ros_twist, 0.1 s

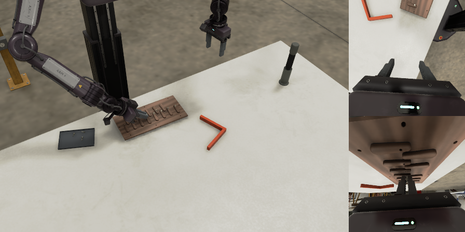R 397 -28 38, 4 73 -69, -100 5 -2, 6. L 390 329 253, 0 0 -100, -98 -17 0, 68. Base. Camera 1350 -430 1148, -59 34 -74, 50 86 0

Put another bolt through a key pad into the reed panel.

right_twist: {linear: {x: -0.001, y: 0.000, z: -0.007}, angular: {x: 0.00, y: 0.00, z: 0.00}}
right_gripper: {position: 0.000}
left_twist: {linear: {x: 0.000, y: 0.000, z: 0.000}, angular: {x: 0.00, y: 0.00, z: 0.00}}
left_gripper: {position: 0.068}
cmd_vel: {linear: {x: 0.000, y: 0.000}, angular: {z: 0.00}}
